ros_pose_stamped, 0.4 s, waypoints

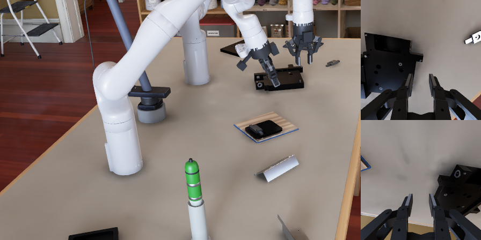R 389 209 75, 30 16 -94, -46 89 0, 34. L 465 395 78, 0 0 -100, 88 47 0, 34. Camera 810 -1582 851, -36 82 -44, 93 35 -12
right_pose: {position: {x: 0.3889, y: 0.2091, z: 0.0750}, orientation: {x: -0.235, y: 0.957, z: 0.040, w: 0.167}}
right_gripper: {position: 0.0343}
left_pose: {position: {x: 0.4649, y: 0.3953, z: 0.0782}, orientation: {x: 0.516, y: 0.857, z: 0.000, w: 0.002}}
left_gripper: {position: 0.0344}

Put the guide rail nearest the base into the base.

right_pose: {position: {x: 0.3468, y: 0.2366, z: 0.0930}, orientation: {x: -0.200, y: 0.964, z: 0.034, w: 0.170}}
left_pose: {position: {x: 0.4283, y: 0.4202, z: 0.0937}, orientation: {x: 0.561, y: 0.828, z: -0.001, w: -0.001}}
